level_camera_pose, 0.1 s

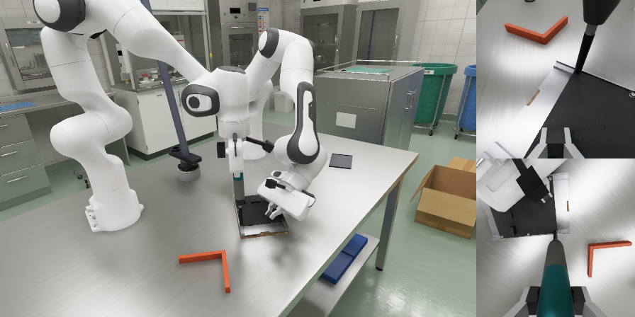R -23 365 744, 0 100 0, 2 0 -100, 31. L 78 549 772, -66 57 -49, -59 0 80, 0. Camera 585, -2 41 91, 100 5 0
R494591436500600500502500400031 L520637443434557451441500580000

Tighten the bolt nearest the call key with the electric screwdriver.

R494592436499600499502499400000 L520638443434557451441500580000
